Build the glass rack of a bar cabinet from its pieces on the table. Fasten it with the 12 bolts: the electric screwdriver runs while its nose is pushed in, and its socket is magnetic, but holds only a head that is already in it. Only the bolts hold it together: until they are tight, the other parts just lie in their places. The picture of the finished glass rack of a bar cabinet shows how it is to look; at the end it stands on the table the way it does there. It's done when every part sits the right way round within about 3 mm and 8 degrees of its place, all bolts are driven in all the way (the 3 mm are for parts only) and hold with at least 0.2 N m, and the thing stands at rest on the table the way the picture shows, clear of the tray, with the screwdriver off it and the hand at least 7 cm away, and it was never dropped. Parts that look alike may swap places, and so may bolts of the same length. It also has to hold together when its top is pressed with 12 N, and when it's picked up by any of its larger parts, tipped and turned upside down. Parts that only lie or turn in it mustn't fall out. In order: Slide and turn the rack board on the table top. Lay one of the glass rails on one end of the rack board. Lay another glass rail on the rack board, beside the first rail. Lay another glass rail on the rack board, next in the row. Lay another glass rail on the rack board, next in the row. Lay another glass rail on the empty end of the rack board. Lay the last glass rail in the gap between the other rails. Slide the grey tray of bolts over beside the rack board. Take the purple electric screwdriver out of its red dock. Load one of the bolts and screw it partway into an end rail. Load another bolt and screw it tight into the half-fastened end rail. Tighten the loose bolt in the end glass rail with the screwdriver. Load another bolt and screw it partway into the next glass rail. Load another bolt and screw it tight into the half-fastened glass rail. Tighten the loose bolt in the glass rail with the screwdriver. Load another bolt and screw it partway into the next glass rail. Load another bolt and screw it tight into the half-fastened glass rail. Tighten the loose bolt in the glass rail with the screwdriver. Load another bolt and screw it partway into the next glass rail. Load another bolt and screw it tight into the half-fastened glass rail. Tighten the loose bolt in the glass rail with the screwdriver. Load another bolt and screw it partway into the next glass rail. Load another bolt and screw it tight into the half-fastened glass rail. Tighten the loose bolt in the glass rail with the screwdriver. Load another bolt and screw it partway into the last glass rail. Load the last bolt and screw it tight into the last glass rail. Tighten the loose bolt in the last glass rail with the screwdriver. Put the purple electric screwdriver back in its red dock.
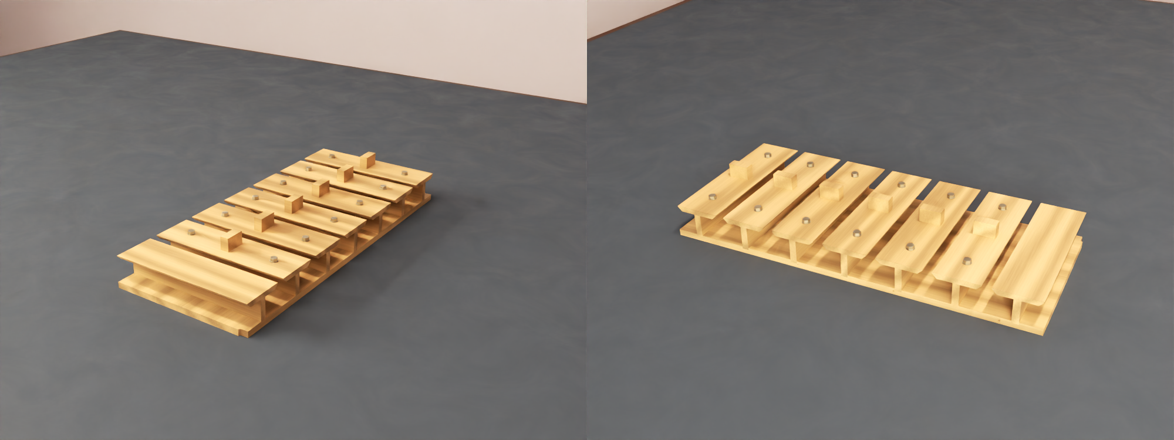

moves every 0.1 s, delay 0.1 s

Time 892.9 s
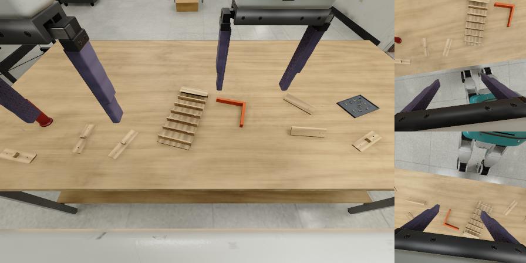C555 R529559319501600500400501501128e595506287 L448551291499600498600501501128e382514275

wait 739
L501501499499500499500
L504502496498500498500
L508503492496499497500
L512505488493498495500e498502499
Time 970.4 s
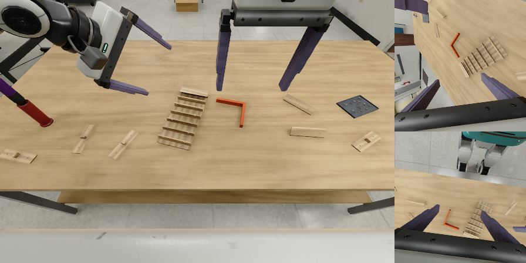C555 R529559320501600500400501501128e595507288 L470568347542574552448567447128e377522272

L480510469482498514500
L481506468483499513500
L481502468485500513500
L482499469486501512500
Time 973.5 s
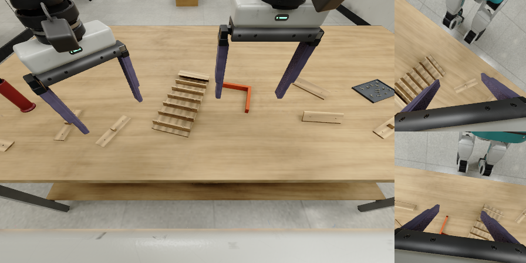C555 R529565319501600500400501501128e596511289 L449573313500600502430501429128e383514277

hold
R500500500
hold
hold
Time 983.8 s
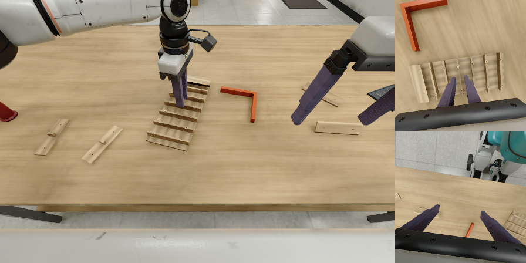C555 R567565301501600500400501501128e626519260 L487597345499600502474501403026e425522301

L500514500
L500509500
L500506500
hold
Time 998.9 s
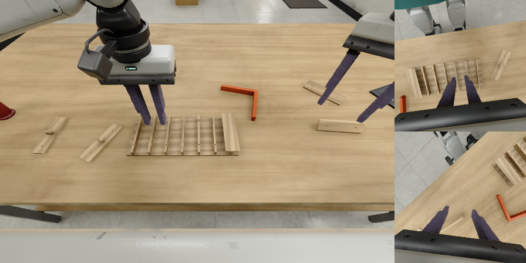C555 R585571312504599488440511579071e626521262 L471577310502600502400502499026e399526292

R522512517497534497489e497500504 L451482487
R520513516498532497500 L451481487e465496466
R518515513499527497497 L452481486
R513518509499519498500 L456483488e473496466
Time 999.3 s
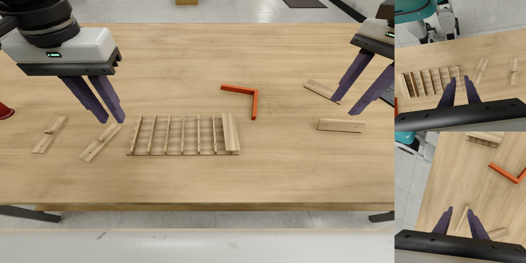C555 R594576319500598482488518598046e625521264 L450569304502600502400502499026e382522278

R507519506499512498500 L462487490e479494468
R502515504500506499500 L473491493
R500510502 L483495496
R500505501 L492497499
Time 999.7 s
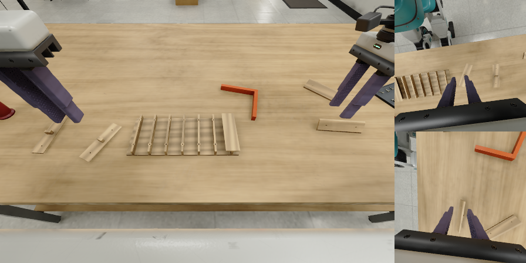C555 R597584322498598480509520598043e624523265 L434562300502600502400502499026e372520264

hold
L500500500
hold
hold
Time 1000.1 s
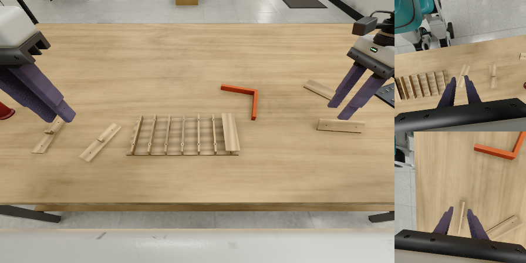C555 R597585322498598481509519598043e624524265 L431562300501600502400501499026e371520263

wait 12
R500501500499500500496
R500503500497500500500
R500507501493501500487
R500511503488501501500
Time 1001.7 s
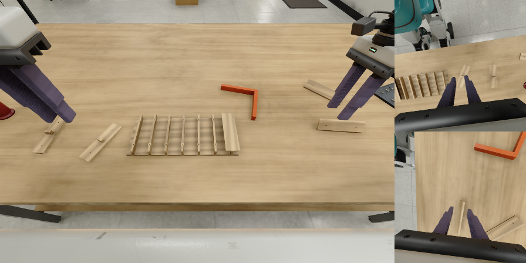C555 R597586322498598479509521597043e624524266 L431562300501600502400501499026e371520263

R500514503486500501484
R499515502486500501500
R499515500489500501500
R500514497494500500500
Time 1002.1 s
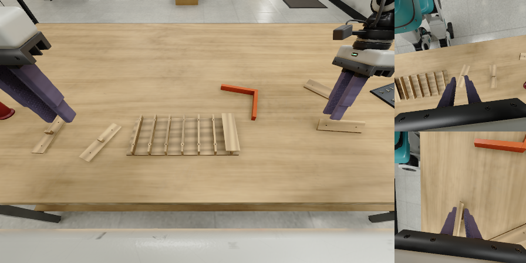C555 R597592323496591458509542590024e614527279 L431562300501600502400501499026e371520263

R500511496498500500500
R500508497
R500505498500500500503
hold
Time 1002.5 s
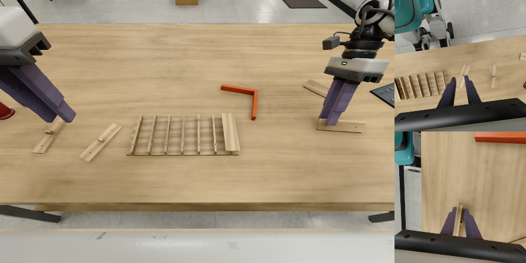C555 R597596321496589455509545589024e614529279 L431562300501600502400501499026e371520263

R500500500501500500493
hold
R500499500500500500500
R500500500
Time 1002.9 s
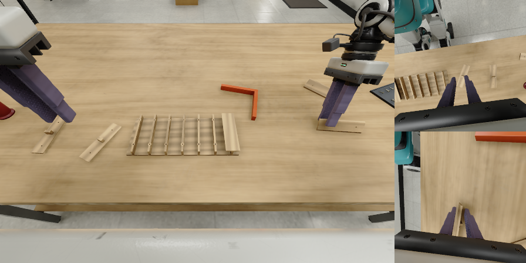C555 R597596321496589455509545589017e614529278 L431562300501600502400501499026e371520263

R500500500500500500495
hold
R500500500500500500496
hold
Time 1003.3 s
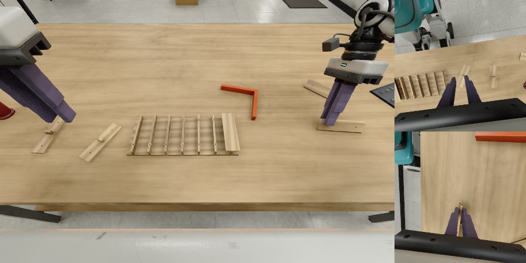C555 R597596321496589455509545589012e614529278 L431562300501600502400501499026e371520263

R500500500
R500499500
hold
R500499501500500500495
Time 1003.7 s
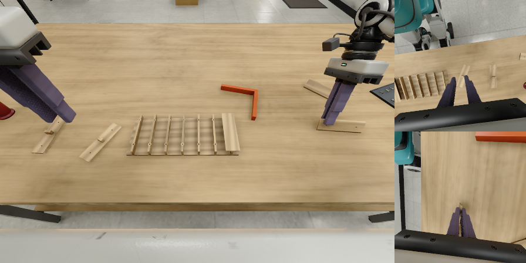C555 R597596321496589455509545589006e614529278 L431562300501600502400501499026e371520263

hold
R500501500
hold
hold
hold
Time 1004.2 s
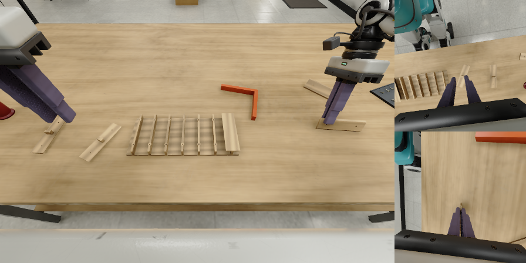C555 R597596321496589455509545589004e614528279 L431562300501600502400501499026e371520263

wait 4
Re502529499
Le500499499
Re501511499
Le499496499
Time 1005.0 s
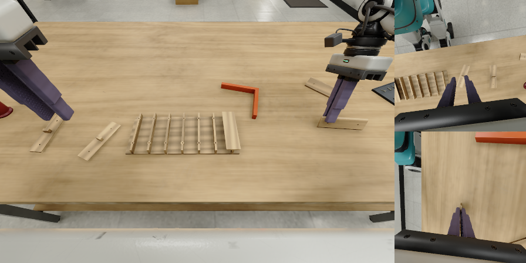C555 R597594321496589455509545589004e615534278 L431560300501600502400501499026e372519263

Re500502500
hold
hold
hold
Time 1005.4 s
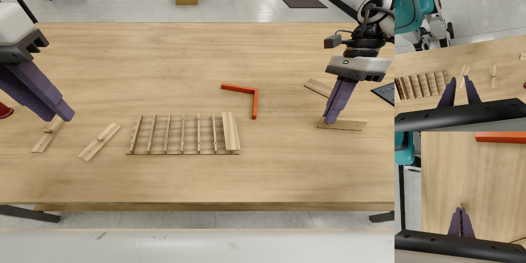C555 R597594321496589455509545589004e615534278 L431561300501600502400501499026e372520263

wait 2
R500499500
R500496500
R500487500e500488499
R499476500e500477499 Le500500500
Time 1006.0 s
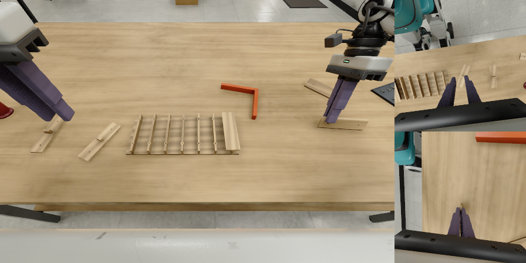C555 R597594321496589455509545589004e615534278 L431561300501600502400501499026e371520263

R494470500502498502500e501474497
R487468498504495504500
R477471496508491507500e508481487
R465483494512486511500e512485482
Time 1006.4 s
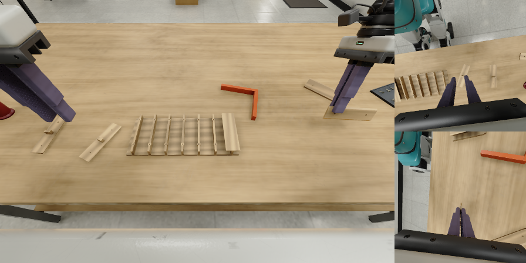C555 R593581321495591459502541591004e615526277 L431561300501600502400501499026e371520263

R455491493515482515500 L502500501500498499500
R450495492517479517500 L506500502499495498500
R447497491518478518500 L513502503496489497504
R445498491518478519500 L522502505494482495500
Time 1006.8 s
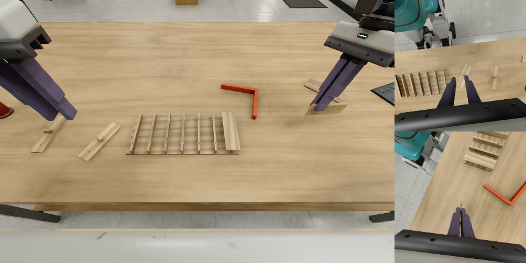C555 R574577318484597479469515594004e621522269 L433561300503600501400503493026e372520264

R444497490518478519500 L530502508492475492500
R445496489518478519500e509506487 L535503509491470490500
R444495490519478518500 L539503510490468489500
R443494490519478518500 L541502511490467489500
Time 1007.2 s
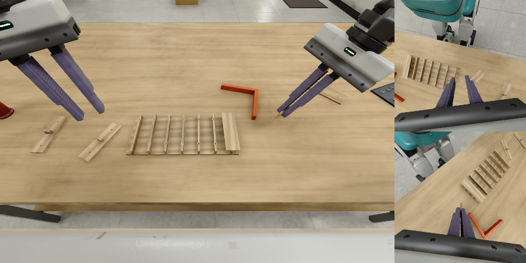C555 R546577314460591499438474574004e626527262 L449563304520598491415512449030e377520272

R442494490519478519500 L542503512490466489500
R442494489519477519500 L541503511490466489500e505502506
R443493488519477518500e497511506 L540502511490467489505
R445493488519478518500 L540502512490467489500
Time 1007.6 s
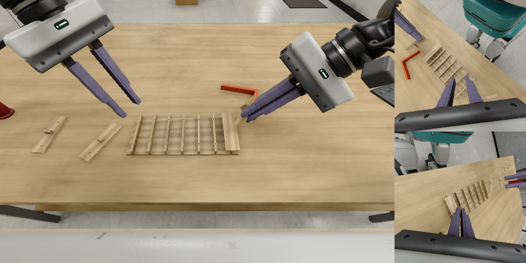C555 R524574310439579505430444544004e626530262 L465563309537592490448512416030e379520275

R447494489517480517500 L538502513490468490503e503502504
R449498490515483515500 L534501512492472491500
R456503492511487512500 L526501510494478492500
R466507495507492508500 L517501506496486495500
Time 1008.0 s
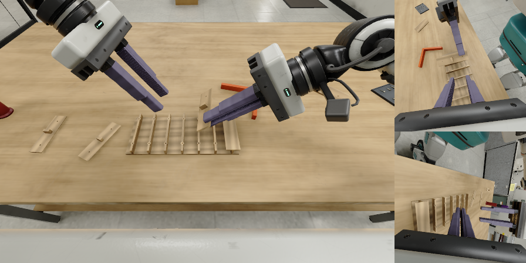C555 R499572305421561501439421507004e621536271 L482564314554584499494502400033e382521277

R477508499504496504500 L509501504498492497500
R487507500
R493505500 L500500500
hold
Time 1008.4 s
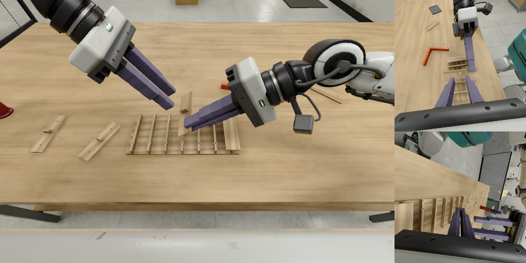C555 R492574305419558500442419502004e618539275 L484564315556583501501500400033e382522277

hold
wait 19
L502502500
L504505500
L507511499499500500500
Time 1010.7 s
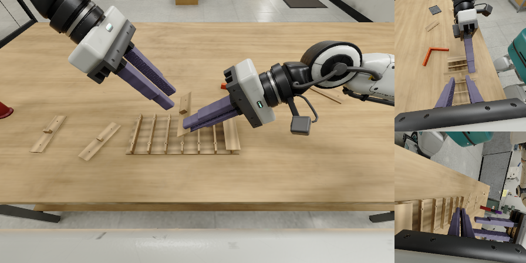C555 R492575305419558501442419502004e617539275 L485564315556583501501500400033e382522278

L511516499499501501500
L512517500
L511515500
L508511499
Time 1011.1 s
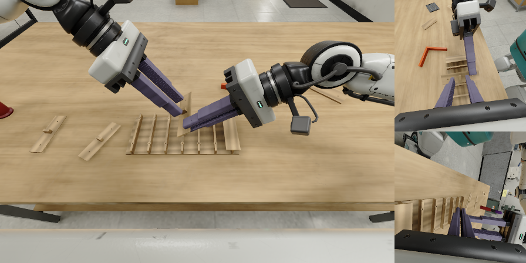C555 R492575305419558501442419502004e617539275 L489570315555583499500499400033e385523281

L505507499
L502504500
L501501500499500500467
hold
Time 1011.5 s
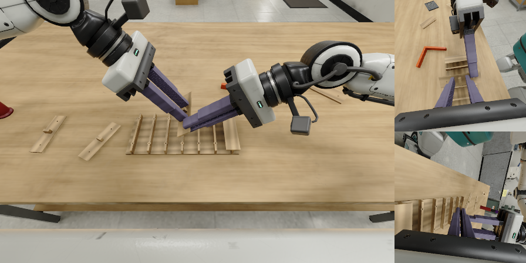C555 R492575305419558501442419502004e617539275 L491574315555583500500499400033e386525282

hold
hold
hold
hold
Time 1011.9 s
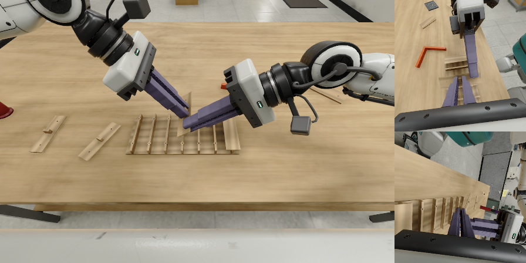C555 R492575305419558500442419502004e617539275 L492574315555583499500498400007e386525282

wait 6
R500500500501500500514
hold
R500500500500500500500
hold
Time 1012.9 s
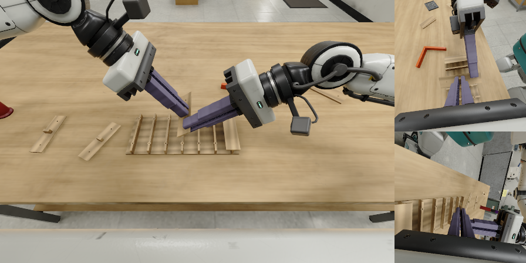C555 R492575305419558501442419501004e617539275 L492574315555583499500499400007e386525282

hold
hold
hold
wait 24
R502498500
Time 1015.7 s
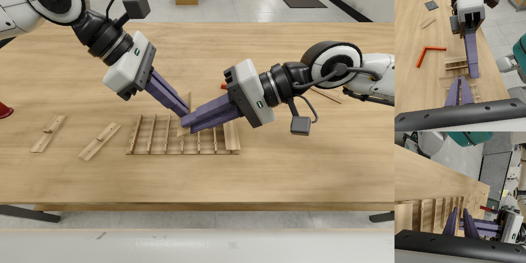C555 R492575305419558501442419501018e617539275 L492574315555583499500498400007e386525282

R505496500
R512492500
R519488500 L499500500
R528485500500500497500 L494501501501500503500
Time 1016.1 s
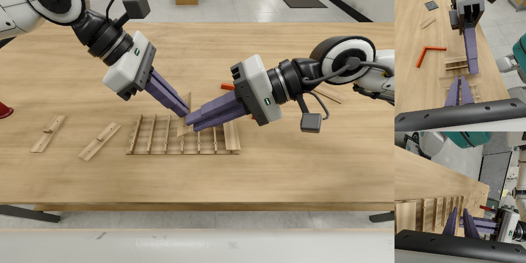C555 R496572305419558501442419501018e619539273 L492574315555583499500498400007e386525282

R536483499500500494500 L487503501501500507500
R542485497500499490500 L474506500500500515500
R546490497500499484500 L459509499500500523500
R550494498500500479500e505480491 L450510500501499527500e508478502
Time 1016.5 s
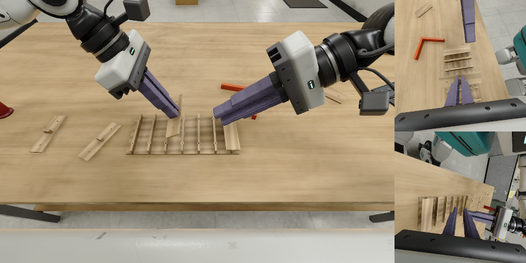C555 R512566304426567501433426501018e625535264 L483576315541591500500499400007e386522282

R552496498499500476500 L448512501501499529500
R555497497499500474500 L456513501500500525500
R557498497500500474500 L468515501500500519500
R557497497500500474500e498483500 L482513501500499511500
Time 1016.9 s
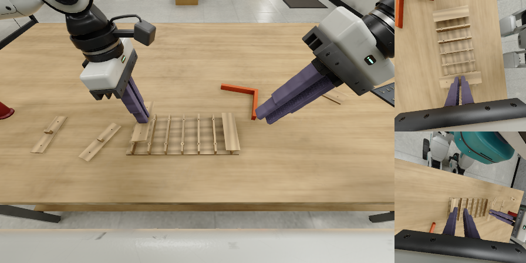C555 R536565302453589501411453501018e627528261 L463582315505600501501501400007e389516283

R556497497500500473500 L493509500
R550497499500500475500 L499506500500500501500
R543497499499500479500 L500503500
R533497499499500484500
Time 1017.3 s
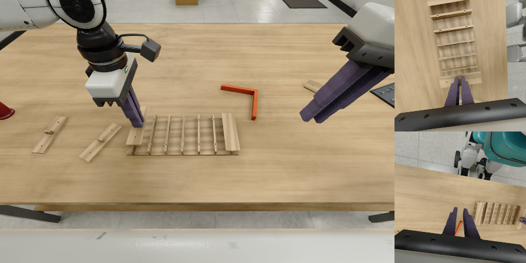C555 R559564301487599501401487501018e626523261 L460586315498600501501501400007e391516285

R522497499500500489500
R511498500500500494500
R504500500
hold
